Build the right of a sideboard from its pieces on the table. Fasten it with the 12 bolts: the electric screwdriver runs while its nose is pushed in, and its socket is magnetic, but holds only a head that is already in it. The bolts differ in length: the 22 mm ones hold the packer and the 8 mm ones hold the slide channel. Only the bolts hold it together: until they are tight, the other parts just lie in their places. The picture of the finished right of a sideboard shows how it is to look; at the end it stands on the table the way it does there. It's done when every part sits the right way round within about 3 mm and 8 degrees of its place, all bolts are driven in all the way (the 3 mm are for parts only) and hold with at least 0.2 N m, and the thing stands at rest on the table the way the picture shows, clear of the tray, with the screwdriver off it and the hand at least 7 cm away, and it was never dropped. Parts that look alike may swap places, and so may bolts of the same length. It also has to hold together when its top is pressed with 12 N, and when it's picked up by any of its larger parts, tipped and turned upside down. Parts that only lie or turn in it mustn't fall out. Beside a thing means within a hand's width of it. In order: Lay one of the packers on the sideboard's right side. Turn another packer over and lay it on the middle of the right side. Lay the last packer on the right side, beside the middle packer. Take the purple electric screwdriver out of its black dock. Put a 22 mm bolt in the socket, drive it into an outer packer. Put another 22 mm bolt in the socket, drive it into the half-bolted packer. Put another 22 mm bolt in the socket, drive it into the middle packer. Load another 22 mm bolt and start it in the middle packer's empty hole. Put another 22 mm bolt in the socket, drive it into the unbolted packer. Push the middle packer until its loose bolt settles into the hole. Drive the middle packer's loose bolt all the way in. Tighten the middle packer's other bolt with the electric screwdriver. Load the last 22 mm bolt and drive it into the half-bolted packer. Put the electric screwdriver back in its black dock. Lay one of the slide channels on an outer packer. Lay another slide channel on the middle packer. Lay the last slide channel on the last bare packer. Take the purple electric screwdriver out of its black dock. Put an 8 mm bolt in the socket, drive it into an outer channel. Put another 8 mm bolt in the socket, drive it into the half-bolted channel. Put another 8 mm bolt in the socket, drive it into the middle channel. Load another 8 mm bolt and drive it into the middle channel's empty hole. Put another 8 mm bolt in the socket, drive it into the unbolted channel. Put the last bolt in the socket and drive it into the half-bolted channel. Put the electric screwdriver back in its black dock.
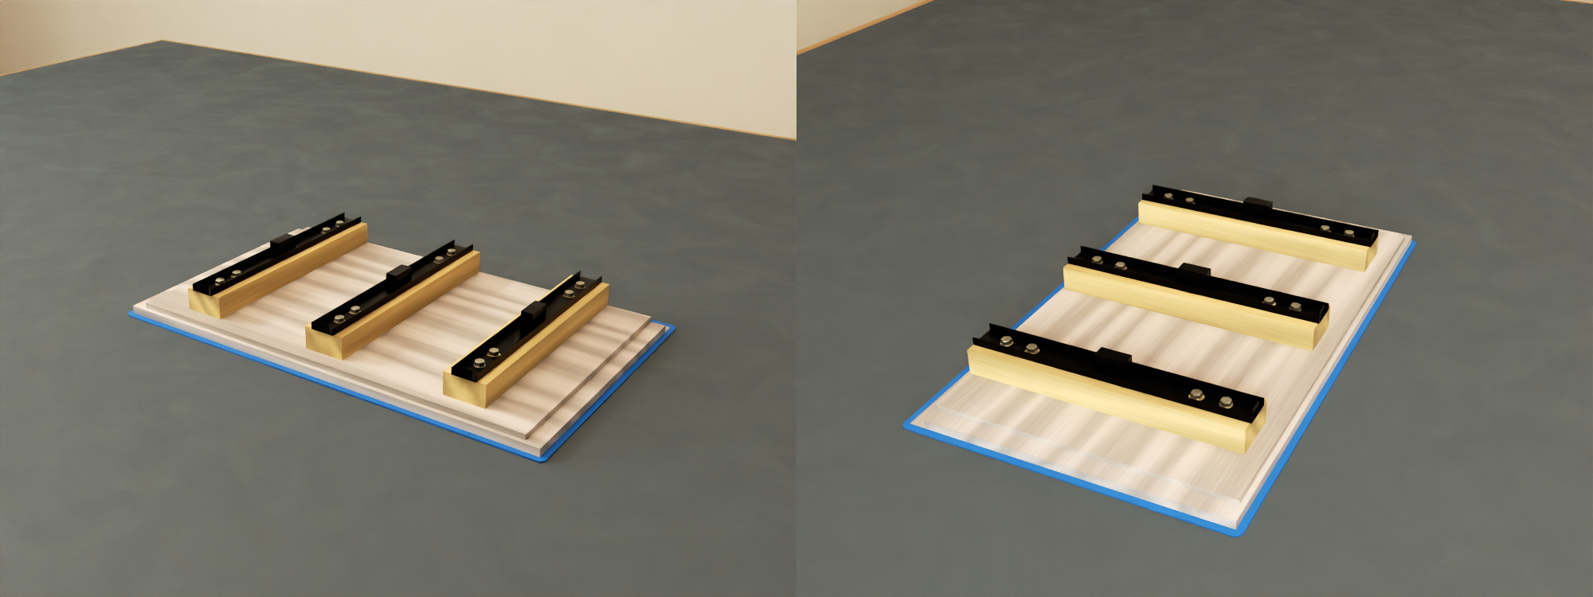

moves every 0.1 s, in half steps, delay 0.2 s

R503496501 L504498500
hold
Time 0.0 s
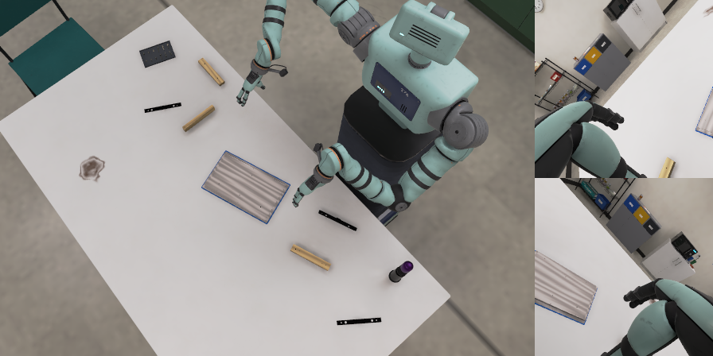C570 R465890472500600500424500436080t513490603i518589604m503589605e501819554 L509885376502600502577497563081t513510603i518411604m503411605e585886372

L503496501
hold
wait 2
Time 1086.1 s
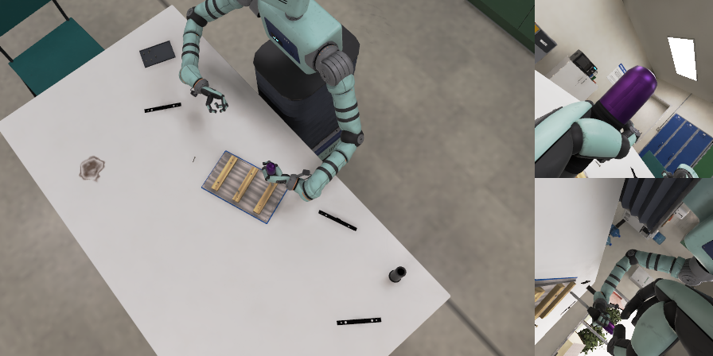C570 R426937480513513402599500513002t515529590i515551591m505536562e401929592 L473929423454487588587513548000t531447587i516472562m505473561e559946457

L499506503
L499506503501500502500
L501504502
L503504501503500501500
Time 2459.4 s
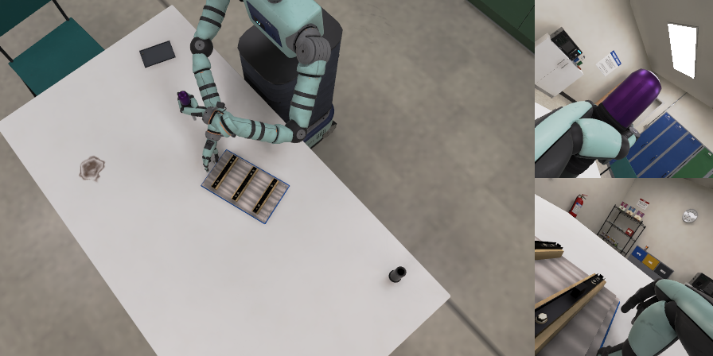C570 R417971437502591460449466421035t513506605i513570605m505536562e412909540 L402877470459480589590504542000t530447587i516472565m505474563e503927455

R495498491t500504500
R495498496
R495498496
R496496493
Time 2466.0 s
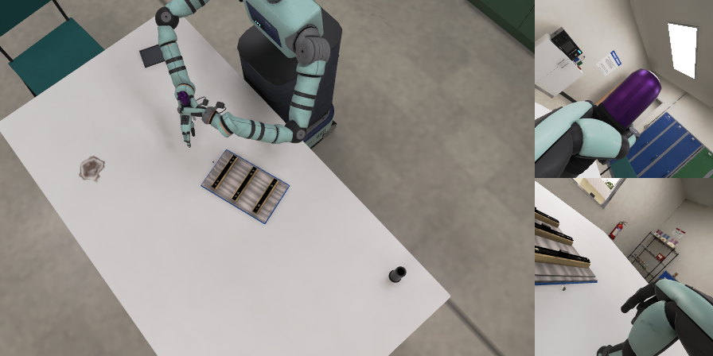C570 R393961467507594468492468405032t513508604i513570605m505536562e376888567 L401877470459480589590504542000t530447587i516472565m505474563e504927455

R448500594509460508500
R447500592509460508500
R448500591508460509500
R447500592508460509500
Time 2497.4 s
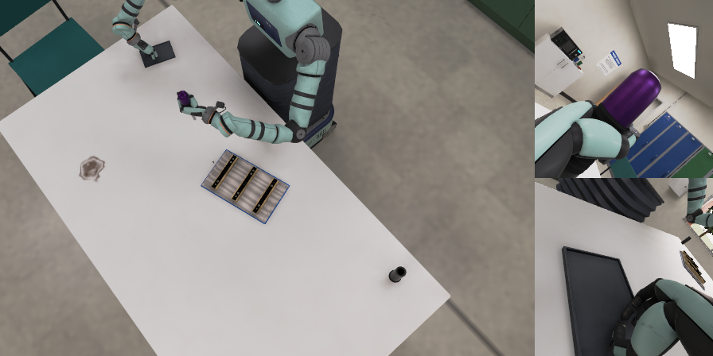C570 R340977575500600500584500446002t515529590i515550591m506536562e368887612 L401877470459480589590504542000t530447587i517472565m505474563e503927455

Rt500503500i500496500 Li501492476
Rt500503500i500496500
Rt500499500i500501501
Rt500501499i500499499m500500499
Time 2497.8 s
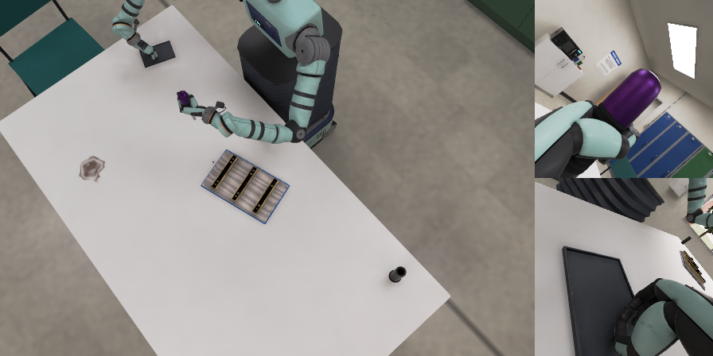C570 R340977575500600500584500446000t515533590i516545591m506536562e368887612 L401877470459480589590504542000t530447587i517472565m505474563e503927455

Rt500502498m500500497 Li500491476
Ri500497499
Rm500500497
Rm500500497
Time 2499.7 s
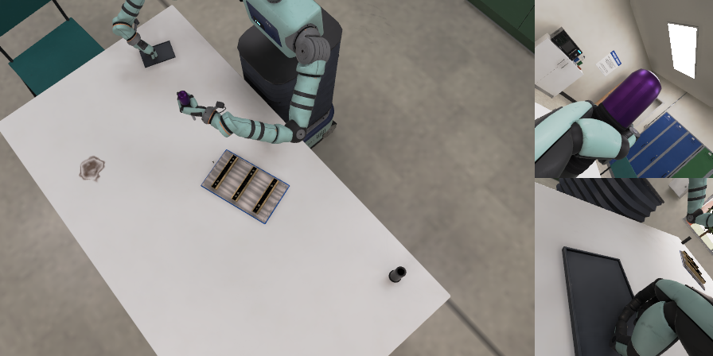C570 R341977575499600500584500446000t515533590i516544591m506537556e368886613 L401877470459480589590504542000t530447587i516472565m505474563e503927455

R525466458479492512500m500500501 L496494498500498500500
R532472443481490511500 L496494498500496500500
R534476435480486509500m500499502 L496496498
R535476432480486509500 L495494498
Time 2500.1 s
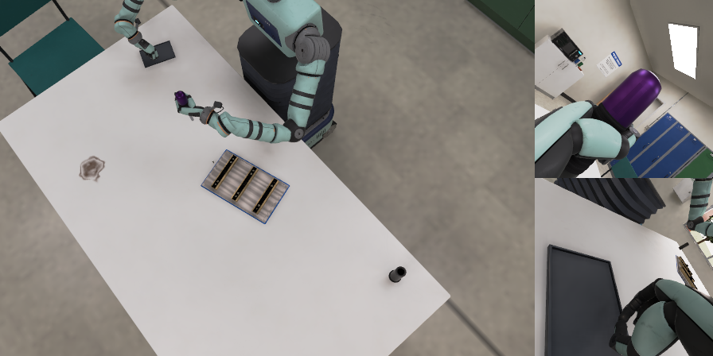C570 R344972568492599487587500450000t515533590i516545591m506537557e368880616 L399877469458480588590504544000t530447587i516472565m505474563e502926455

R536478434480486509500 L495494498497498499500
R538478433479486507500 L495494498
R536476434479488507500 L497494499
R533476436481488506500 L497494499500496500500
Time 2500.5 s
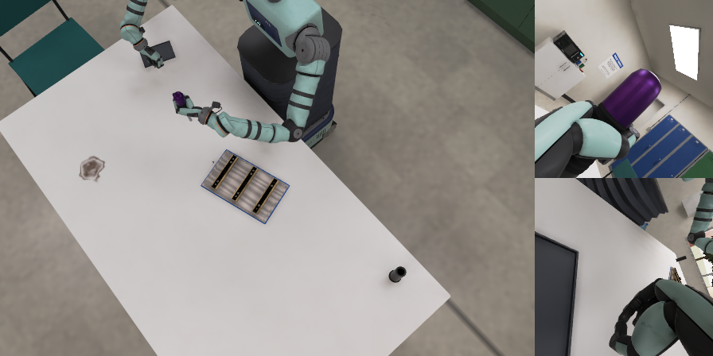C570 R351967552488595471592500460000t515533590i516545591m506536558e368879615 L397876468456481588589504545000t530447587i516472565m505474563e500925455

R533476436480488505500 L495494498
R533476436480488505500 L495494498
R530476435480488505500 L496494498497498499500
R532474434479486503500 L496492498
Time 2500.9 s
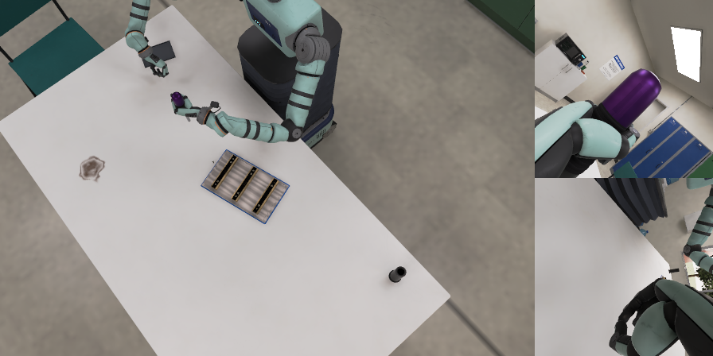C570 R358963536487589456595499469000t515533590i516545591m506536558e368880611 L395876468455480587588504547000t530447587i516472565m505474563e499925455

R534472435479486500500e496510465 L497492499497498499500
R533472436479488500500 L497494499
R533472436480488502500 L496494498500496500500
R534470435480488502500 L495492498
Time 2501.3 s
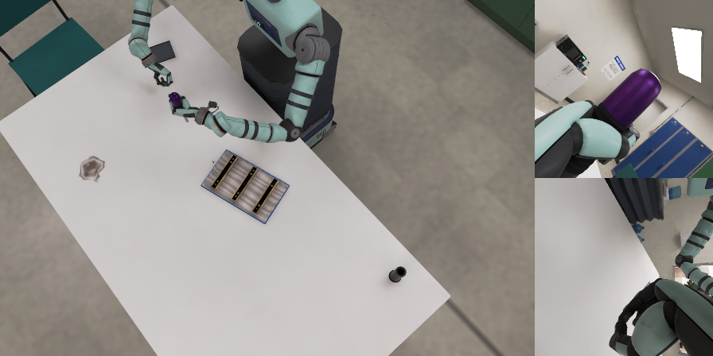C570 R365958521491581442598496480000t515533590i516545591m506536558e367882605 L394876467454482587588505548000t530447587i516472565m505474563e498924454

R535472436479488500500 L496494500
R532472438478488501500 L496494500497498499500
R531470437478488501500 L495494498
R532470434480488502500 L495494498499498498500
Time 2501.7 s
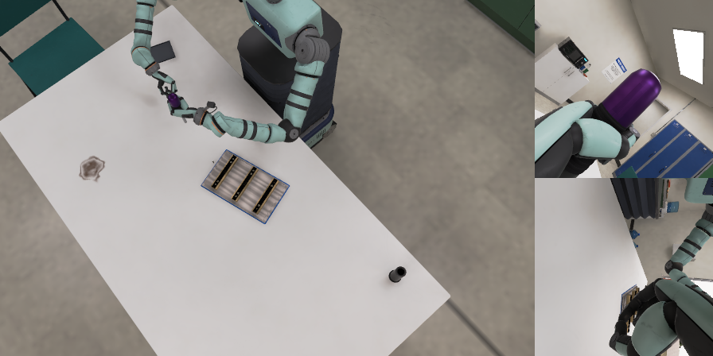C570 R372952505497571430599495490000t515533590i516545591m506536558e367886597 L392875466452481586587505549000t530447587i516472565m505474563e497924454

R532470434480488502500 L496494498
R531470437478488501500 L496492498498498501500
R534472437478490501500 L496492500498496501500
R534474437480490502500 L494494501
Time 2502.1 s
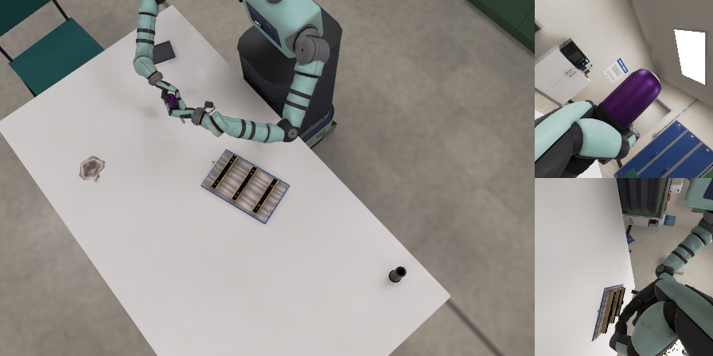C570 R377946492502561421600495499000t515533590i516545591m506536558e368889589 L391875465451481585586504550000t530447587i516472565m505474563e496923454

R533472436480488502500 L496492500499498498500
R531470432479488503500 L496492500
R532472434480488502500 L495494498497498499500
R531474437479488500500 L495494498
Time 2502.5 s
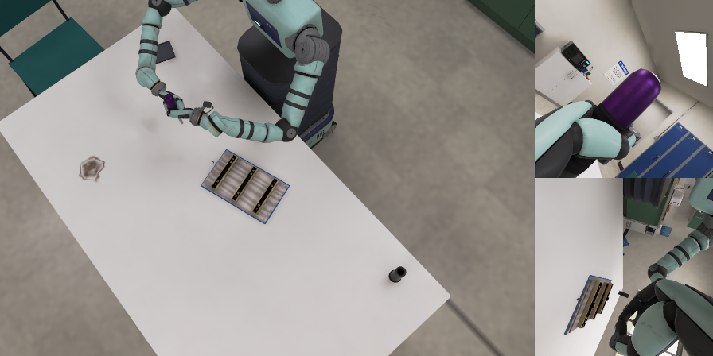C570 R385939474511547412599497511000t515533590i516544591m506536558e374894574 L389874465450482584585504552000t530447587i516472565m505474563e494922454

R527478446482492501500 L496494500497498499500
R523482459487494501500 L496494500
R515486478491496500500 L497494502500498500500
R506492494
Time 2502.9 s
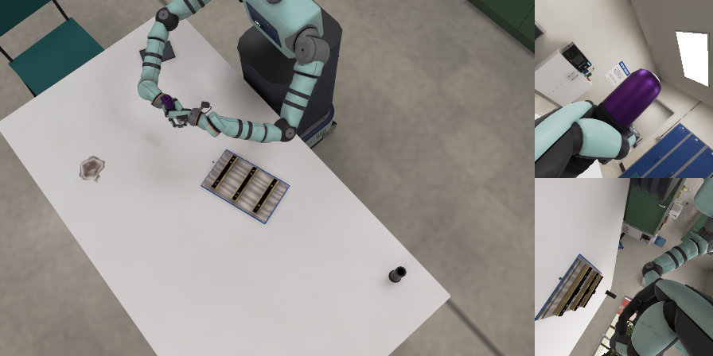C570 R391935461518536408598499519000t515533590i516544591m506536558e380897563 L387874464449482584585505553000t530447587i516472565m505474563e493921454

hold
hold
hold
hold
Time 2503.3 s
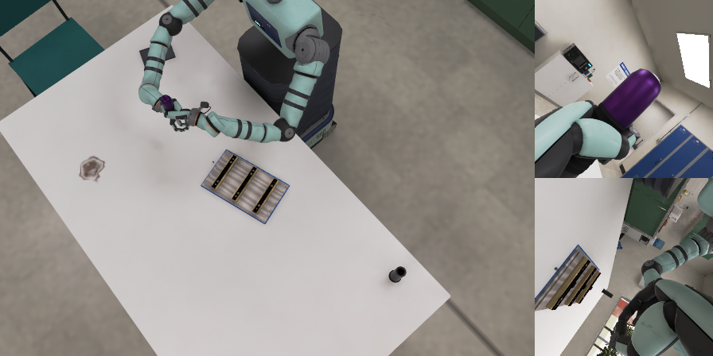C570 R392933458520532407598500521000t515533590i516544591m506536558e382897560 L387874463448482584584505553000t530447587i516472565m505474563e493921454

hold
hold
hold
hold
hold
L502494503
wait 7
Rt501501500
hold
hold
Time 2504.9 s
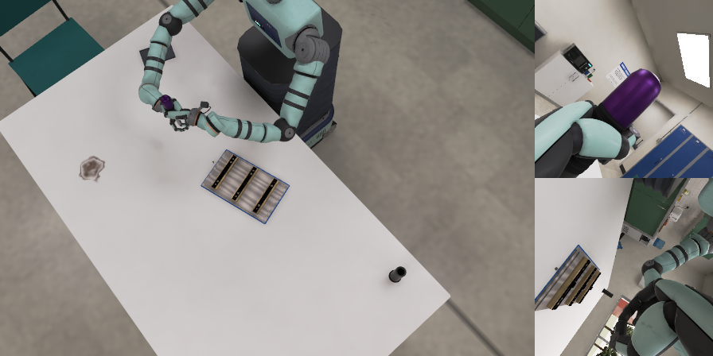C570 R392934458519532407598500521000t515533590i516544591m506536558e382897560 L387874463448482583584504553000t530447587i516472565m505474563e493921454

hold
hold
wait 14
Rt499501500
hold
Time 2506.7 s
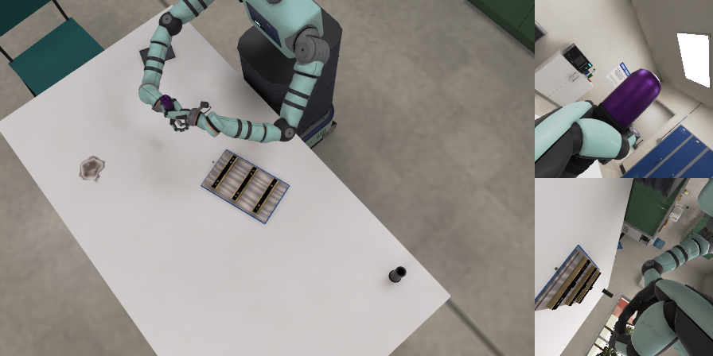C570 R392934458519532407598500521000t515534591i516544591m506536558e382897560 L387874463448482583584504553000t530447587i516472565m505474563e493921454

hold
Rt500501499
Ri500499500
hold
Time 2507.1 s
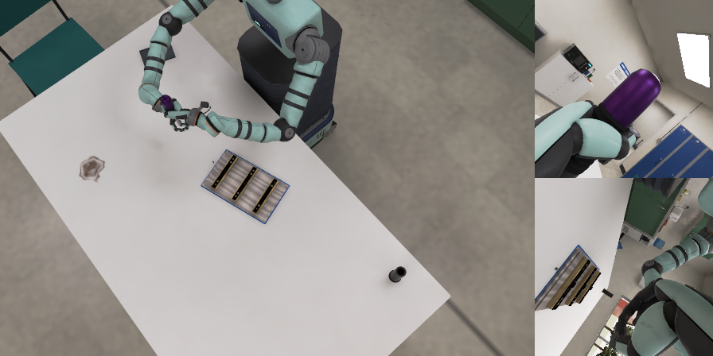C570 R392934458519532407598500521000t514534591i516544591m506536558e382897560 L387874463448482583584504553000t530447587i516472565m505474563e493921454

hold
hold
hold
hold
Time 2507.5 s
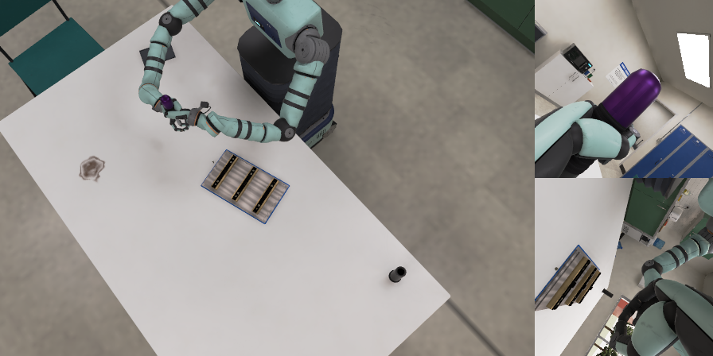C570 R392934458519532407598500521000t515534590i516545591m506536558e382897560 L387874463448482583584504553000t530447587i516472565m504474563e493921454

hold
hold
hold
hold
hold
hold
hold
Lm499487484
hold
hold
hold
Lm500487484
hold
Lm501487484
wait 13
Li502492476
hold
hold
hold
hold
Li501492476
hold
hold
hold
Li500491476
hold
hold
hold
hold
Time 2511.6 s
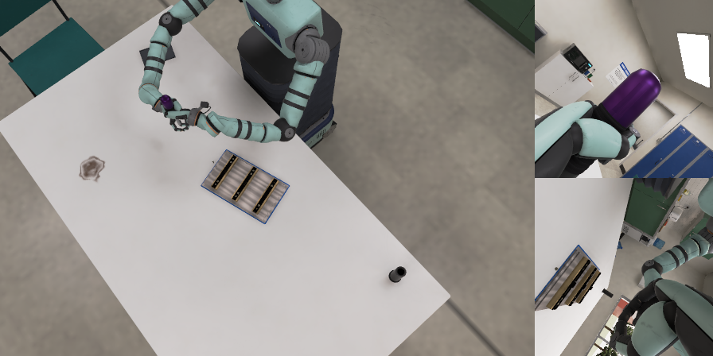C570 R392934458519532407598500521000t515534590i516545591m506536558e382897560 L387874463448482583584504553000t530447587i516472565m504474563e493921454

hold
hold
hold
Lm499487484
hold
Li501492476
hold
hold
Lm501487484
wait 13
L499508503499494498500i502492476
L491534500500484496500
L488550500502478495500
L489550501500480496500
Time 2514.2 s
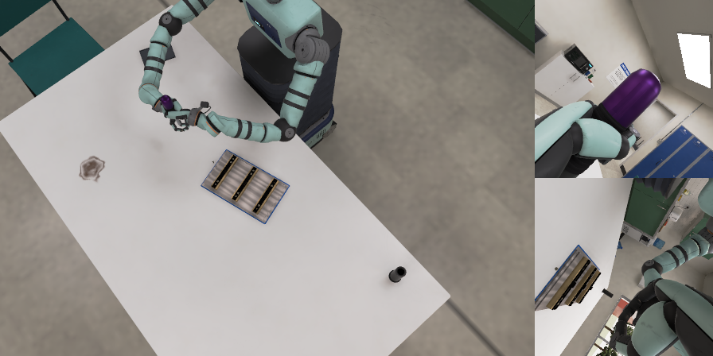C570 R392933458519532407598500521000t515534590i516545591m506536558e382897560 L386876463445482581582504557000t530447587i517472565m505474563e495923454

L490540503500484496500
L494528506i501491476
L501516506
R502494503
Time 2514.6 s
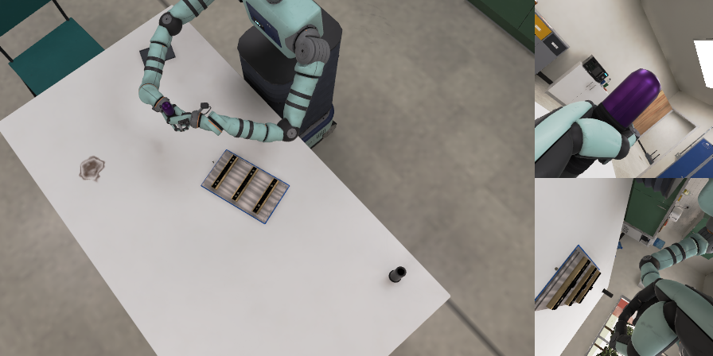C570 R392934458519532407598500521000t515534590i516545591m506536558e382897560 L383887462434483573574500567000t530447587i517472565m505474563e496928457

L502496503
Li500491476
hold
hold
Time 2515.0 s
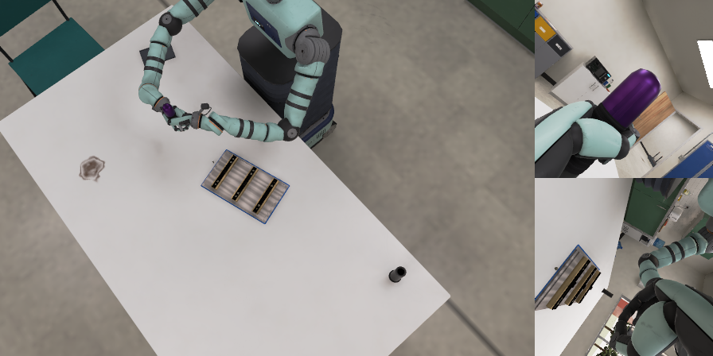C570 R392933458519532407598500521000t515534590i516545591m506536558e382897560 L383889462434483573574500567000t530447587i517472565m505474563e497928457

hold
Lm499487484
hold
hold
hold
hold
Lm501487484
Li501492476
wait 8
Li501492476
hold
hold
hold
hold
hold
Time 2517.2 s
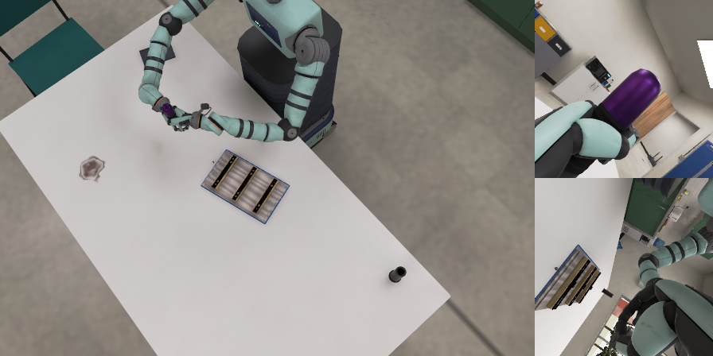C570 R392933458519532407598500521000t515534590i516545591m506536558e382897560 L383889462434483573574500567000t530447587i516472565m505474563e497928457

hold
hold
hold
hold
hold
hold
hold
hold
hold
hold
hold
hold
hold
hold
hold
hold
hold
hold
Lm500487484
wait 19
L499496503
L499498503
hold
hold
hold
hold
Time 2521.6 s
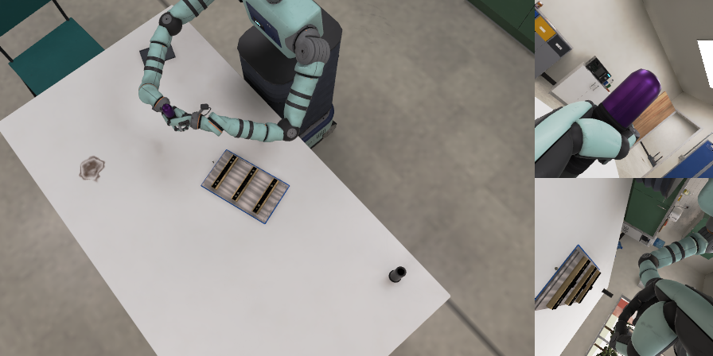C570 R392933458519532407598500521000t515534590i516545591m506536558e382897560 L383890462434483573574500567000t530447587i516472565m505474563e497928457

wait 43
L502498503
L505500504
L505500504
L503500505
L500500504
hold
